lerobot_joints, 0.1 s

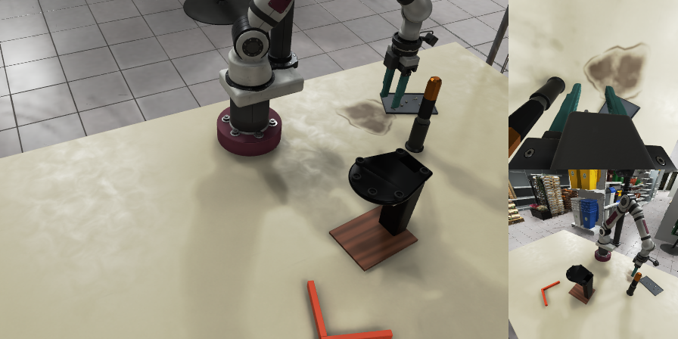R joints -71 29 110 -15 51 152, 121 346 103, 0 -4 -100, -100 5 0, 40. Camera 937 -445 871, -65 32 -69, 42 91 2
{"j1.pos": -71.3, "j2.pos": 28.9, "j3.pos": 110.3, "j4.pos": -14.7, "j5.pos": 50.6, "j6.pos": 151.8, "grip.pos": 50}

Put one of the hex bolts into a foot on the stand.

{"j1.pos": -75.8, "j2.pos": 34.8, "j3.pos": 103.3, "j4.pos": -13.4, "j5.pos": 50.0, "j6.pos": 153.1, "grip.pos": 50}
